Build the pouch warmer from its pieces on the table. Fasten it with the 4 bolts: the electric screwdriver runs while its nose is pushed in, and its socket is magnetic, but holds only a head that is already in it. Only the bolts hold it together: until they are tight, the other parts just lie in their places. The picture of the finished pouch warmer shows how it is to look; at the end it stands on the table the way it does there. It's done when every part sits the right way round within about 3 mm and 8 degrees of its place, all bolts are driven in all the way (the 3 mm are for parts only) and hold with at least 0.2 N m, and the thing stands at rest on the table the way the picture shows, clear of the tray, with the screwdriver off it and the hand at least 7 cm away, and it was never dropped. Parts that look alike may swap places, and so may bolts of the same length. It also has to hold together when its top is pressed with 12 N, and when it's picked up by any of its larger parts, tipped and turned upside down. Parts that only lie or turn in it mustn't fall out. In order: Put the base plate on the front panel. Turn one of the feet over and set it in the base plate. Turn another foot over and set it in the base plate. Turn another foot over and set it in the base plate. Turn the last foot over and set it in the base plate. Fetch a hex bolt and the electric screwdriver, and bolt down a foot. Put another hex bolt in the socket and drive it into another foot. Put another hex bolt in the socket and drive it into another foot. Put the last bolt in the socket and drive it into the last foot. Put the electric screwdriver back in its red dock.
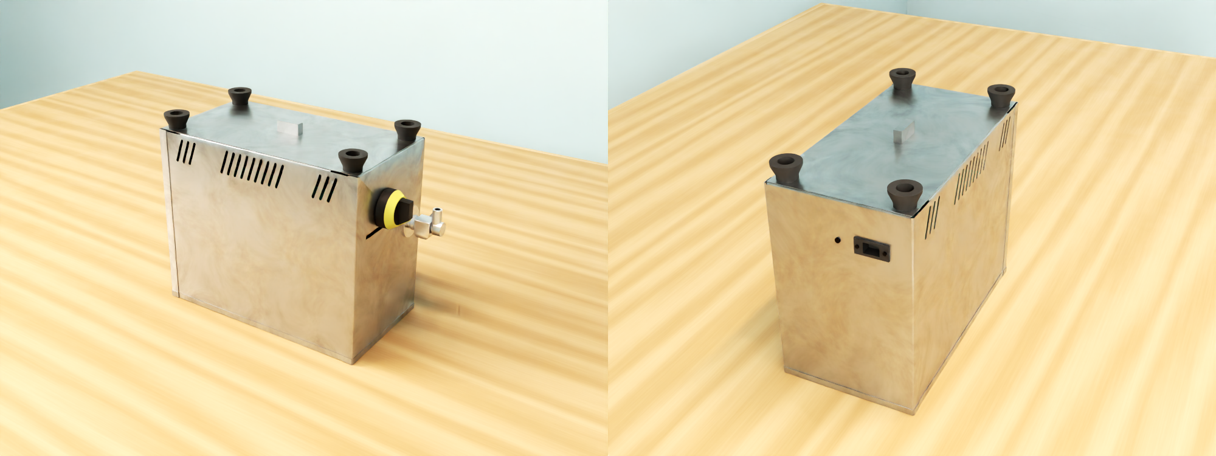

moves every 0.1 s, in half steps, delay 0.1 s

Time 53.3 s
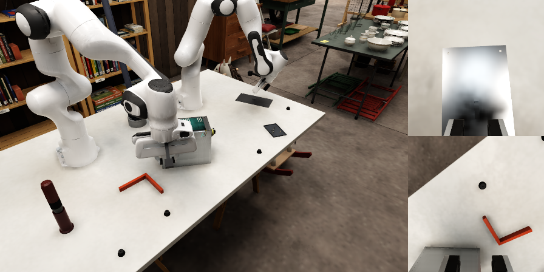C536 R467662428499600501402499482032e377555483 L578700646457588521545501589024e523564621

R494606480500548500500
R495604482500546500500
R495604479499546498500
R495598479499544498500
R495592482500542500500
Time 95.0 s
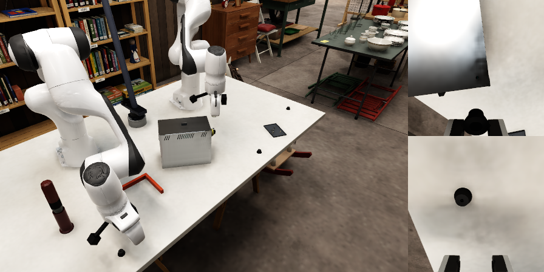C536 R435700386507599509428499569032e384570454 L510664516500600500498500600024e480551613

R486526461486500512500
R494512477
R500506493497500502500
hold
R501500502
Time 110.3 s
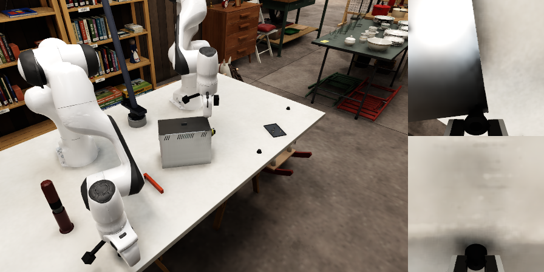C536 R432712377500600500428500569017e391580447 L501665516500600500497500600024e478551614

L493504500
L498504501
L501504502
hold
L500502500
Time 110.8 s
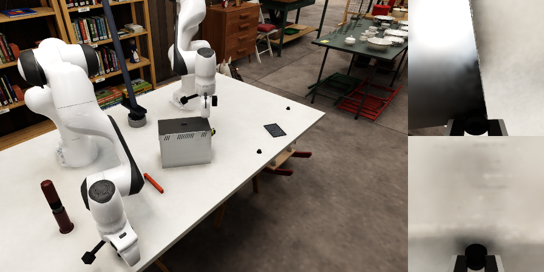C536 R432712377500600500428500569017e391580447 L499666517500600500498500600024e478551614

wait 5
L500502500
hold
L500504500
hold
L500502500502500499500
hold
hold
hold
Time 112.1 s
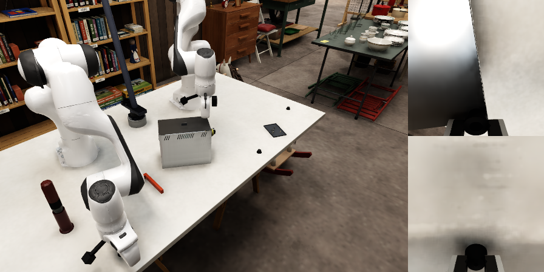C536 R432712377500600500428500569017e391580447 L499666516500600501498499600024e478551613

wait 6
R500496500 L500502500500500500514
R501488502
R502474506503500498500 L500498500
R507458514506500494500 L500490500
R513444527510500491500 L499478498498496508500
R521436546514500485500 L496470498498490518500
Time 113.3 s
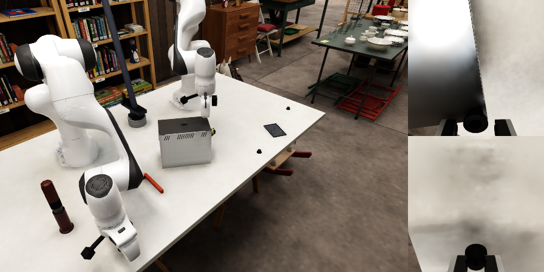C536 R433706379503600503428500569017e389576449 L499665516499600501497499600038e478551614

R528434559519500482500 L494464494497484531500
R531436571523500480500 L491460490494478545500
R534440579524500479500 L490460485492472556500
R537442584526500478500 L489458481488468564500
R538444585526500478500 L487458477484468566500
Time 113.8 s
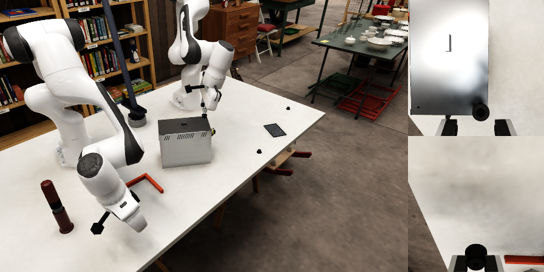C536 R440689396520596520428500569017e380565458 L497655514464593492479500598038e478550617

R540446584526500478500 L487458477479468565500
R541448586526500478500 L485456478476468564500
R538450588526500478500 L488456479470466563500
R539448590526498478500 L490456478467466561500
R540446589525498476500 L490456478464466558500
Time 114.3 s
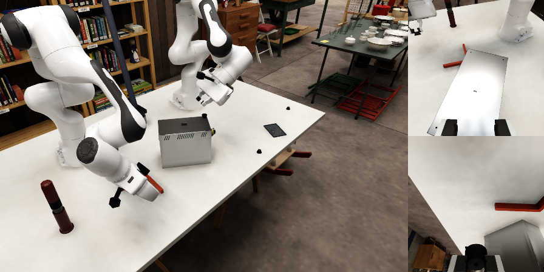C536 R451675419538584539428500569017e374558469 L493643508428555459451501587038e481550617

R543448589525500476500 L493458478462468555500
R539450590526500478500 L492460481463470549500
R537450591526500478500 L495468486468476538500
R539450590525500476500 L496474491475482527500
R540450591526498478500 L500486493483490518500
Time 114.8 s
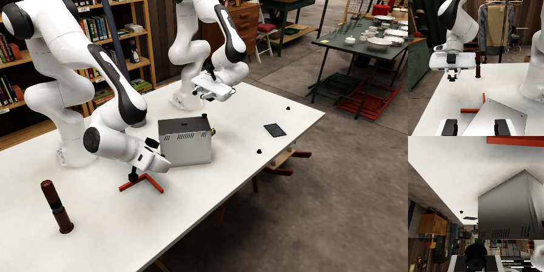C536 R461662442553564555428500570017e371554479 L491633503429507430430501572038e482550617

R540448589526498478500
R539448587525500476500 L500500500
R542446590525500476500
R540448591526500478500
R539452590525498476500
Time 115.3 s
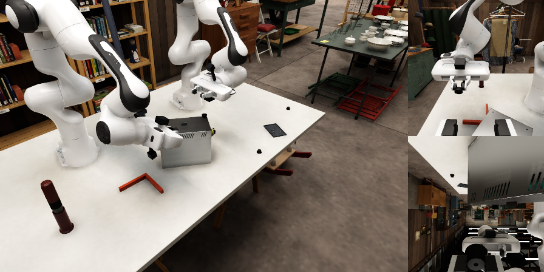C536 R472648465564539566428500570017e368551488 L491632502431500428428500569038e483551616

R539456590525498476500
R540454589525500476500
R538454585524500479500
R533458577523500480500
R525464563519500482500
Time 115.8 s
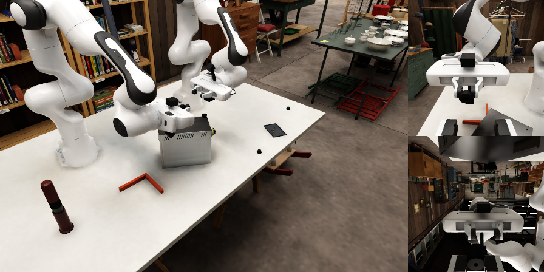C536 R482636487569512572428500569017e368551494 L491632502430500428428500570038e483551616

R519474545513500487500 L500500500500498500500
R512484528509500492500
hold
hold
hold
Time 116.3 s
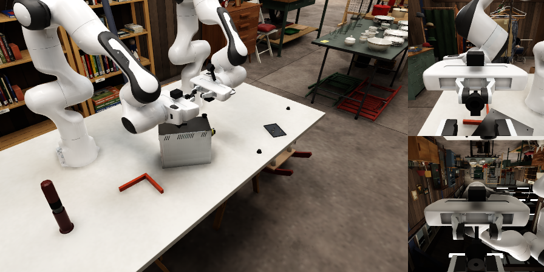C536 R485631496569500572428500569017e369551495 L491632502431500428428500569038e483550616

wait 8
L496500493
L487498485
L482498481
L485498481
L487502485
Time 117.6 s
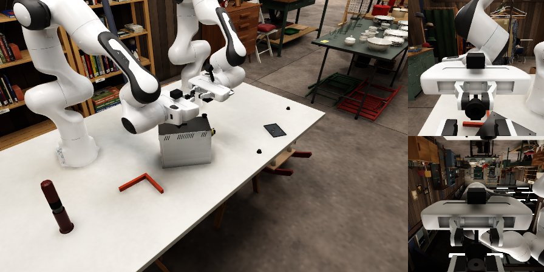C536 R485632496569499572428500569017e369551495 L489631500431500428428500569038e483551615

L489502488
L493500493
L494498494
hold
hold
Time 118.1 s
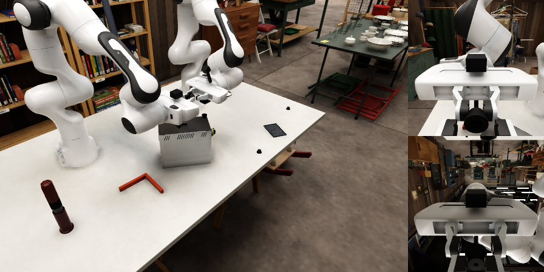C536 R485632496569500572428500569017e369551495 L487632497431500428428500569038e483551614

L500500500500500500497
hold
hold
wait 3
L500500500500500500497
hold
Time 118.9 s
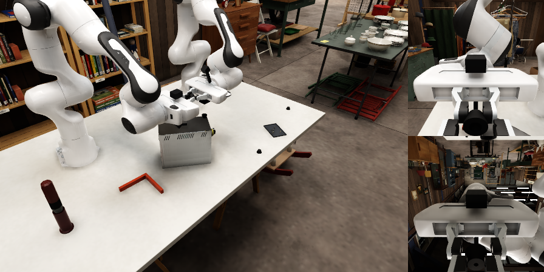C536 R485632496569499572428500569017e369551495 L486632497431500428428500569032e483551614

L500500500500500500497
hold
L500500500500500500497
hold
L500500500500500500497
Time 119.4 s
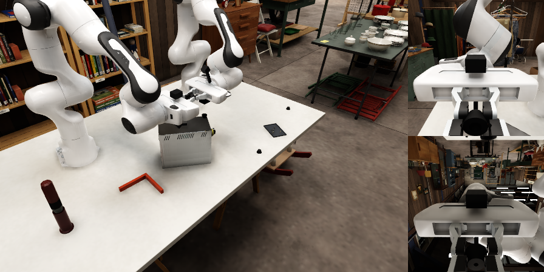C536 R485632496569499572428500569017e369551495 L486632497431500428428500569026e483551614

hold
L500500500500500500497
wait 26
R500500500500500500515
hold
hold
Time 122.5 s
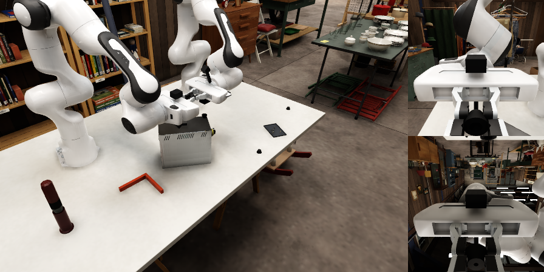C536 R485632496569500572428500569024e369551495 L486632497431500428428500569024e483551614

hold
R498500497 L504500502
R492500491 L506500506502502499500
R482500481498500501500 L513504508506506494500
R471502471496498505500 L518510509513510487500
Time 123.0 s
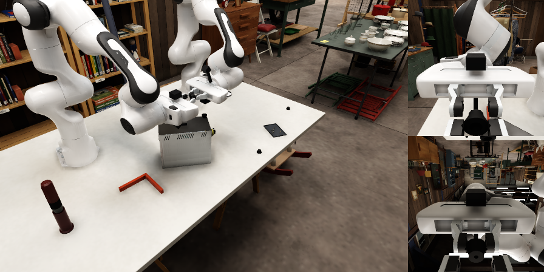C536 R484632495569500572428500569032e369551495 L487632498430501428428500570024e483551614

R458502459490494509500 L523518506522516475500
R447500447482492517500 L527524501531522464500
R438500440474488522500e470496535 L529528497535528455500
R429502434466484528500 L530530494536530449500
R422502432459482532500 L529530493535530445500
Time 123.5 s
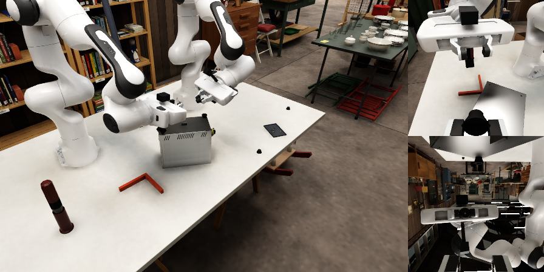C536 R471632482563520575423500564032e363550500 L494638498424537447443500582024e485551613

R421498430455482533500 L529530493533530442500
R420498428454480531500 L529530493529532439500
R419502427452480530500 L528532491525532440500
R420504424452482530500 L529532490522532439500
R421502423450482529500 L530532491518532437500
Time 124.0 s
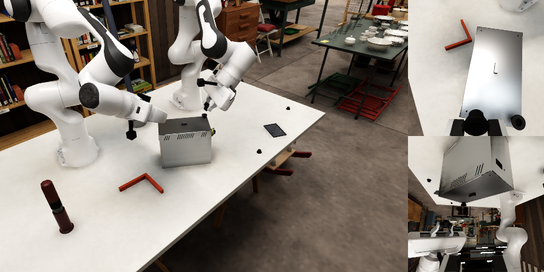C536 R450632464540563567414501551032e356550509 L502646497446582482469500595024e487553607

R422500420449480527500e497506536 L528534491513530438500
R421500423449480525500 L529538490510528440500
R420502424448482523500 L531544489507526447500
R418502425447482521500 L528546488504520459500
R422502427449482520500 L520546491502512474500
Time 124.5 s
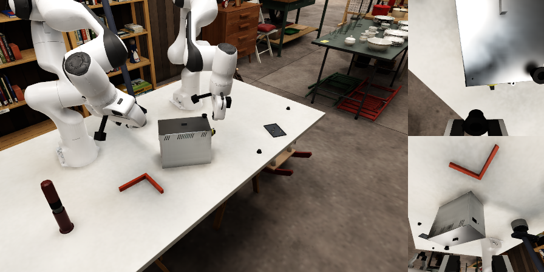C536 R429633444514593535407501536032e354552518 L511655494491600500493499600024e487555600

R429500430452482518500 L513542494500506486500
R444498442460486512500 L507530496
R459496458470490509500
R476498475480494506500
hold
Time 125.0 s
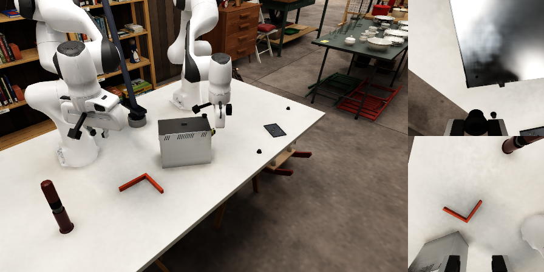C536 R414633429501600503403501524032e353555527 L514663493500600500497500600024e489557596

hold
R500500500
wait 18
L496500501
L488500501
L477500498
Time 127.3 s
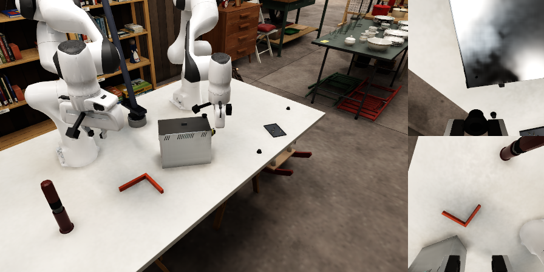C536 R413633428500600501403500524032e353555529 L513663493500600500497500600024e489557596

L470502499
L467504501
L467506501
L473506499
L481506501
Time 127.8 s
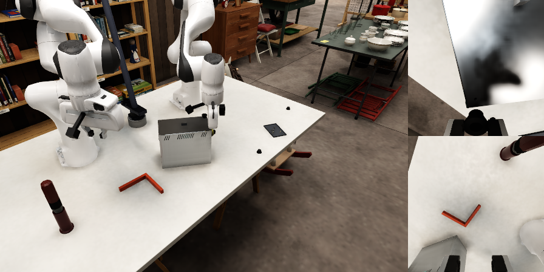C536 R413633428500600501403500524032e353555529 L506663493500600500497500600024e487557596

L491506501
hold
L499504498
L499504498
L500504500
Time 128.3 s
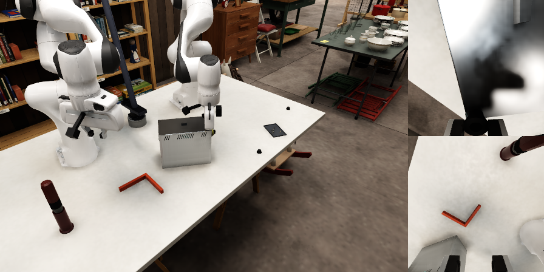C536 R413633428500600501403500524032e353555529 L503665493500600500497500600024e486557596

hold
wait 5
L500502500
hold
L500502500
L500502500
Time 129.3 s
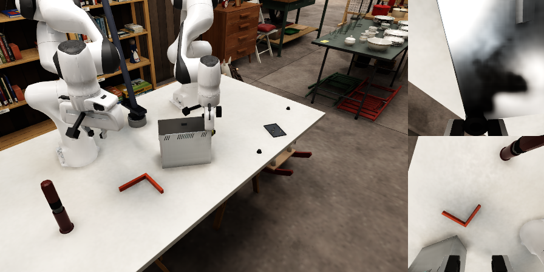C536 R413633428500600501403500524032e353555529 L503665493500600500497500600024e487557596

hold
hold
hold
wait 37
R504500502 L500500500500500500514
R512500511508502497500
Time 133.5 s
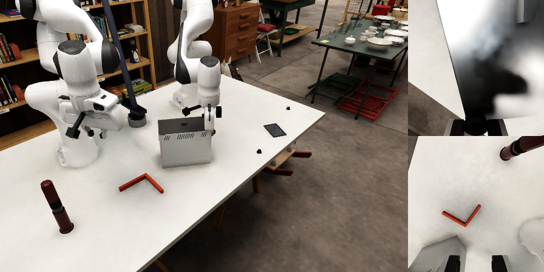C536 R413633428500600501403500524032e353555529 L503666493500600500497500600024e487557596

R524500525517506496506
R541500540527510494500 L500492500
R559500555537512490500 L502484499
R570500564543514485500e511488459 L511474502500498500500
R576500569548516482500 L526474509500494500497
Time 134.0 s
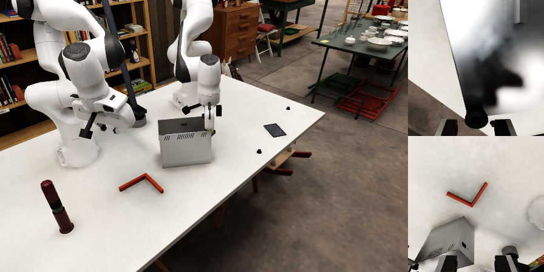C536 R423633438507597522405500531038e353553524 L504663493500600500497500600038e486557596

R577500571550518481500 L548478514500490500500
R575502572550518478500 L564490520500486500500
R575502572549518476500 L579506524501484502497
R575502572551516475500 L581522527500484500497
R576502574550516474500 L585538529500482500500
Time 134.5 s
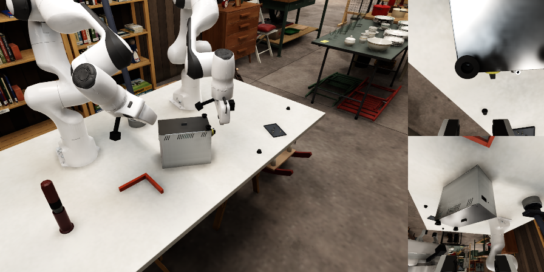C536 R443633457529577557411500546038e355551514 L519661497500600501486499599032e488556599

R576502574546518471500 L583546531500484500500
R576500574545518470500 L583550531500484500500
R578498573545518470500 L579552531500482500500
R578498573545518470500 L578556529500482500500
R575498572544518468500 L578560529499482498500
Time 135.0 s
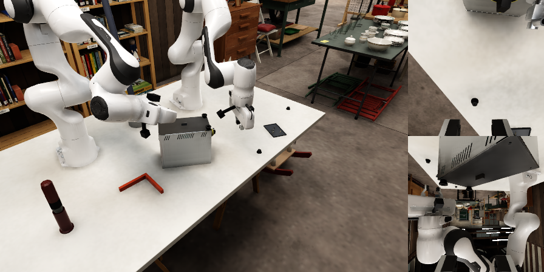C536 R464633476554539575419500558038e358550505 L540673505499600501471499596032e495559596

R570500564539518469500 L574566527499484498500
R560498553533516470500 L569568523500484500500
R546498539524512479500 L564572520500482500500
R530498526517508486500 L556572515499482498500
R513498513 L545570513499484498500
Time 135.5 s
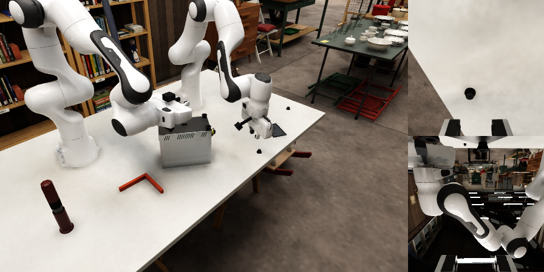C536 R479632490568503573427500568038e366550496 L559691511499600500456499590032e506566588

R503500505503502498500 L534564508500488500500
R500500500 L521550505500492500500
L512536504499494498500
L506516501
L501506502
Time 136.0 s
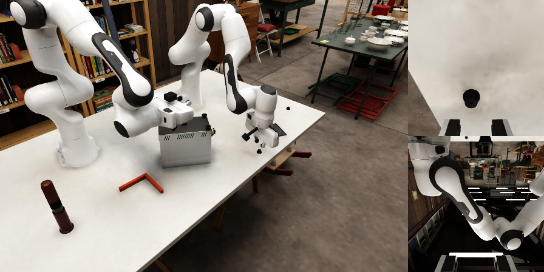C536 R480632491569500572428499569038e367551495 L566705513499600500448500585032e513575582

hold
hold
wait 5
L501504497
L502508496
L502514496
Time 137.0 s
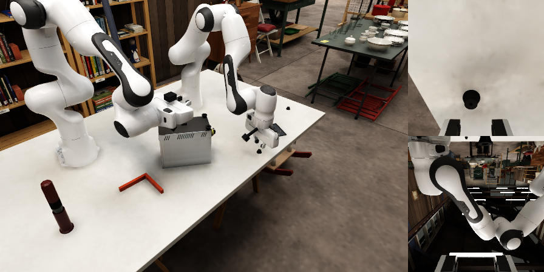C536 R480632491569500572428499569038e367551495 L566705513500600500448500585032e513575581

L504518495
L502522496
L503520498
L502518499
L500516500
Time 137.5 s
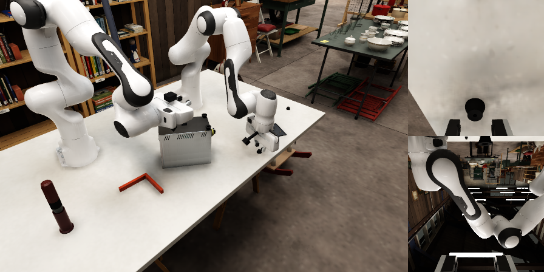C536 R480632491569500572428499569038e367551495 L566709512500600500448500586032e515579579

L499510498
L501504497
L500504500
hold
hold
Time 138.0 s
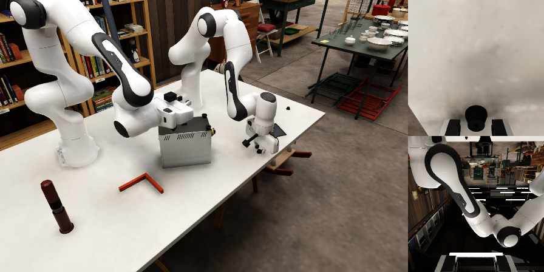C536 R480632491569500572428499569038e367551495 L566712512500600500448500585032e516580578

L500500500500500500497
hold
L500500500500500500497
hold
L500500500500500500497
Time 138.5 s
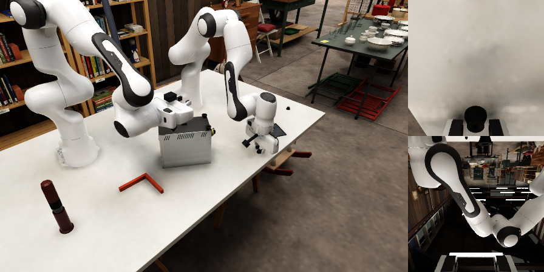C536 R480632491569500572428499569038e367551495 L566712512500600500448500585026e516580578

hold
L500498500500500500497
hold
L500500500500500500497
hold
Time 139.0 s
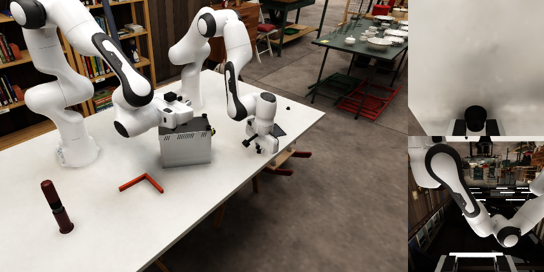C536 R480632491569500572428499569038e367551495 L566712512500600500448500585020e516580578

L500502500500500500497
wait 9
L500496500
L500488500
L496474498498498504500
L488456496495498511500
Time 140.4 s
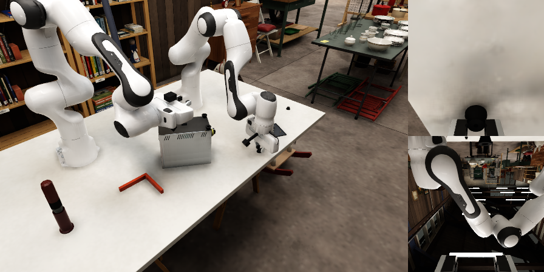C536 R480632491569500572428499569038e367551495 L566710512500600500448500585017e515580578

L475438495490496517500
L457426490484496526500
L441420487479494533500
L428418486477492537500
L419418484475492538500
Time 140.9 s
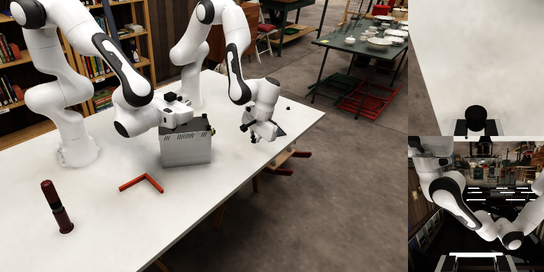C536 R480632491569500572428499569038e367551495 L556693510480597486444500583017e514570589

L418420486474494540500
L415422485472494541500
L415424485472492541500
L415424485471492539500
L416426487471494539500
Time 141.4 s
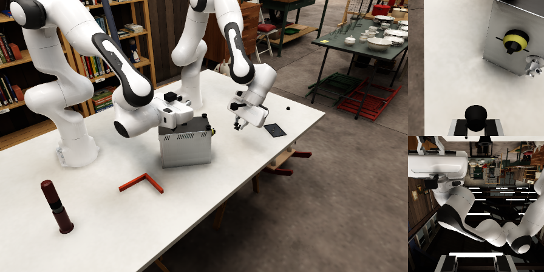C536 R480632491569500572428499569038e367551495 L534673506452579462438500579017e506560601

L416426487470494537500
L415426485470494537500
L414426483470494537500
L414428483470494537500
L414428483469494536500
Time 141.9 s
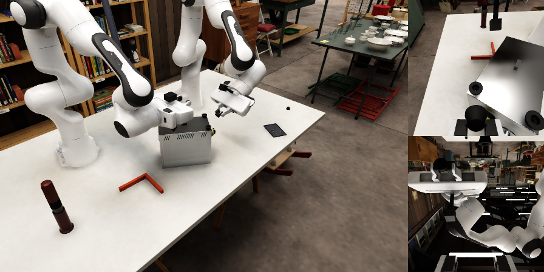C536 R480632491569500572428499569038e367551495 L512654502434547441433500575017e495554608

L414428483469494536500
L416432482467494534500
L421438483471494532500
L435450486475494527497
L453462491482496520500
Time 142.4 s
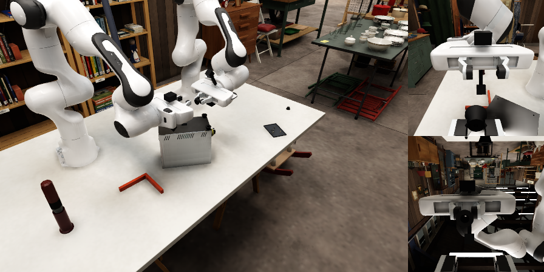C536 R480632491569500572428499569038e367551495 L491636498430510429429500570017e484551612

L472478495489498512500
L487488499493500504500
hold
L500500500
hold
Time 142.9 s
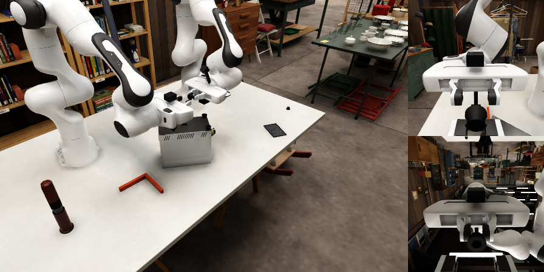C536 R480632491569500572428499569038e367551495 L486632497431500428428501569017e481551613

hold
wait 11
R504500502
R509500510
R514498517
R515498519
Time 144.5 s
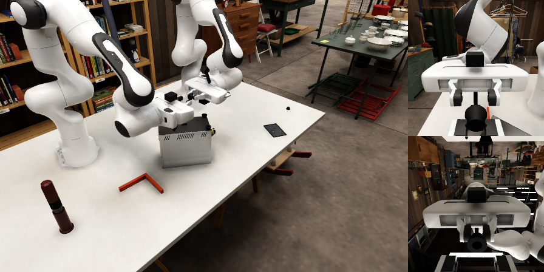C536 R481632492569500572428499569038e367551495 L486632497431500428428500569017e481551613

R515498514
R509500510
R507500507
R506500506
hold
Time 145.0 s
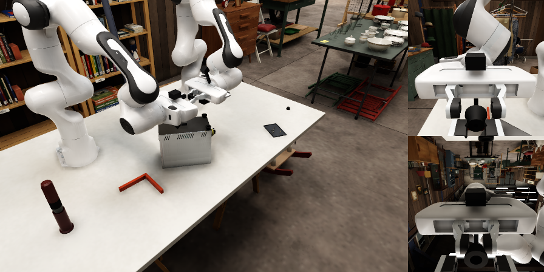C536 R484632495569500572428499569038e368551495 L486632497431500428428501569017e481551613

hold
R500500500499500498497
hold
R500500500500500500500
R500500500501500502497
